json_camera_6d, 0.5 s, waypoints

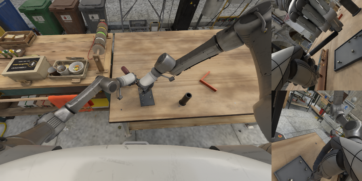R 59 13 709, -5 55 83, -89 36 -29, 0, tips 19 46 123, 20 57 124, 7 48 68, -11 47 60. L -10 -58 795, 21 9 97, -82 57 12, 0, tips 23 -68 113, 22 -45 68, 6 -44 69, -11 -41 63. Base. Head 0 58. Camera 683, 0 -53 -85
{"right": {"position": [0.059, 0.013, 0.709], "rotation": [0.455, 0.756, -0.471, -0.889, 0.357, -0.287], "gripper": 0.000, "thumb": [0.019, 0.046, 0.123], "index": [0.020, 0.057, 0.124], "middle": [0.007, 0.048, 0.068], "ring": [-0.011, 0.047, 0.060]}, "left": {"position": [-0.010, -0.058, 0.795], "rotation": [0.541, 0.820, -0.189, -0.816, 0.566, 0.120], "gripper": 0.000, "thumb": [0.023, -0.068, 0.113], "index": [0.022, -0.045, 0.068], "middle": [0.006, -0.044, 0.069], "ring": [-0.011, -0.041, 0.063]}, "base": [0.000, 0.000, 0.000], "head": [0.000, 1.013]}

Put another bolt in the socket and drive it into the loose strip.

{"right": {"position": [0.057, 0.012, 0.708], "rotation": [0.504, 0.739, -0.447, -0.863, 0.407, -0.300], "gripper": 0.000, "thumb": [0.020, 0.052, 0.120], "index": [0.021, 0.051, 0.121], "middle": [0.007, 0.047, 0.068], "ring": [-0.011, 0.046, 0.060]}, "left": {"position": [-0.010, -0.058, 0.794], "rotation": [0.540, 0.821, -0.185, -0.817, 0.564, 0.119], "gripper": 0.000, "thumb": [0.024, -0.071, 0.111], "index": [0.022, -0.044, 0.067], "middle": [0.006, -0.047, 0.066], "ring": [-0.011, -0.043, 0.062]}, "base": [0.000, 0.000, 0.000], "head": [0.000, 1.013]}
